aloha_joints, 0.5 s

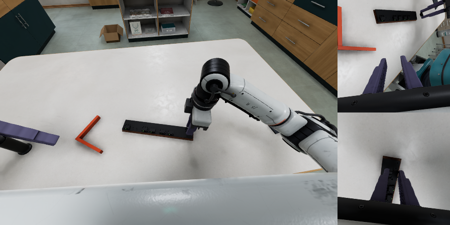R joints 47 29 -55 120 -118 111 172, 363 -98 71, 0 8 -100, -99 16 2, 22. L joints 104 101 -107 113 -49 82 -5, 294 320 179, -5 -71 -70, -21 -68 70, 34. Torso joints 326. Base. Camera 141 -4 523, 56 -3 -83, -5 -100 0
[1.810, 1.769, -1.869, 1.980, -0.850, 1.438, -0.083, 0.27, 0.822, 0.501, -0.952, 2.086, -2.054, 1.940, 3.008, 0.17, 0.326, 0.000, 0.000, 0.000]

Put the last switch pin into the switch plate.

[1.756, 1.945, -1.727, 1.899, -1.070, 1.583, -0.086, 0.27, 0.767, 0.468, -1.004, 2.054, -2.175, 1.965, 3.013, 0.00, 0.326, 0.000, 0.000, 0.000]
